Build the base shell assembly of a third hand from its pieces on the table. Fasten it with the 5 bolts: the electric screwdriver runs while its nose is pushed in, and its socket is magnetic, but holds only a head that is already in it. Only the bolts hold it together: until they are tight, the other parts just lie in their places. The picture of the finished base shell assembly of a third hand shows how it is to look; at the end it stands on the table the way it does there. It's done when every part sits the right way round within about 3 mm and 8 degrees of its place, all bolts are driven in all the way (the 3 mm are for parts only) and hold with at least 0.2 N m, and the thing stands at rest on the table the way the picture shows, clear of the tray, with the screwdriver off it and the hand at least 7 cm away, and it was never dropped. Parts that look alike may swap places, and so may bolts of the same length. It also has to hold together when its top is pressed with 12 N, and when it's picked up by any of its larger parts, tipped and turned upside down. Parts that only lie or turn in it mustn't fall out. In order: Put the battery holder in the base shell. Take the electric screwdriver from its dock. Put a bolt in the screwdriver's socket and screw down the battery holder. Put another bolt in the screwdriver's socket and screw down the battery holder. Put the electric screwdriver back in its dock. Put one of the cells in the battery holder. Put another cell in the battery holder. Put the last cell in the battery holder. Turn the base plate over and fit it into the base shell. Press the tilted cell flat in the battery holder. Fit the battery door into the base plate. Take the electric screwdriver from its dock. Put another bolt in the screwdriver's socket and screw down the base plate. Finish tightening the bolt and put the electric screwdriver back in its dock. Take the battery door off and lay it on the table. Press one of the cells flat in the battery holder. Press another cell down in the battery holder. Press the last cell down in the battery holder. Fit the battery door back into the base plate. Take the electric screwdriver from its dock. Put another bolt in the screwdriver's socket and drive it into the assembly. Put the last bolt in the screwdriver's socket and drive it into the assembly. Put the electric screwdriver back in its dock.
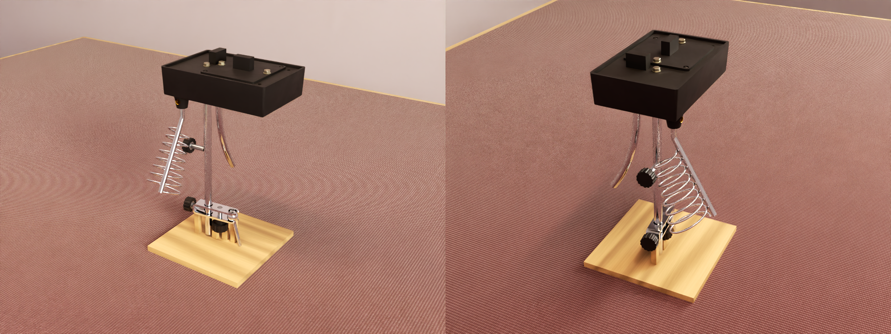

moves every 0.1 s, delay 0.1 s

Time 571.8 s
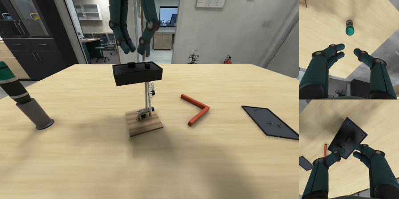C535 R492508318498600501415497553018t500482645i512517647m488517646e563465294 L407490318493599510411498455022t500520645i512481646m488481647e373436248 E500535

L503497489493496496500e499504502
Re500496498 L503492493496497497500
L501500494496498498500e500503501
hold
hold
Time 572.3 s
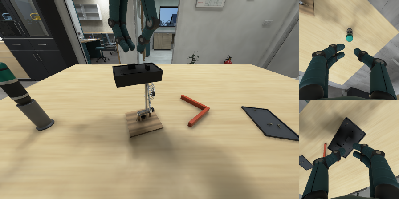C535 R492507318497600502415496553018t500482645i512517647m488517646e563464294 L409486312500600501414500449022t500520645i512481646m488481647e373436247 E500535

L500499500
hold
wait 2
Li500499500
Lt500508503i500492503m500492503
Lt500523505i500475505m500475505
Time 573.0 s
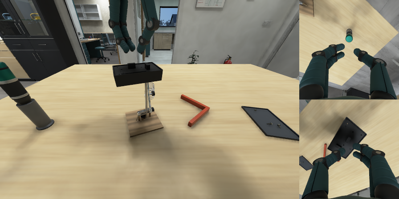C535 R492508318497600502415497553018t500482645i512517647m488517646e563465294 L409486312500600500414500449023t500520645i512481646m488481647e372436247 E500535

Lt500540504i500457503m500459503
Lt500544499i500454498m500458498
Lt500532496i500467495m500467495
Lt500520494i500483495m500481495
Lt500510496
